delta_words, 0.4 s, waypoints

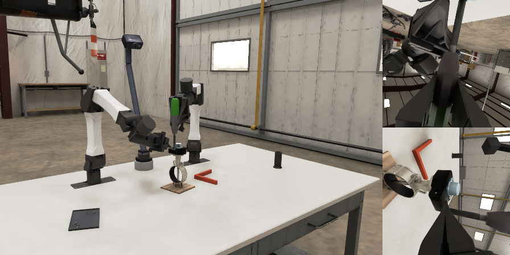R -93 312 1319, 81 35 48, 21 -92 32, 0. L -66 210 1312, -30 30 -91, 95 0 -31, 30. Camera 511, 0 17 99, 100 -2 0

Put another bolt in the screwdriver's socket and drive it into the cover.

R tipaway 0 L down 1 close 10
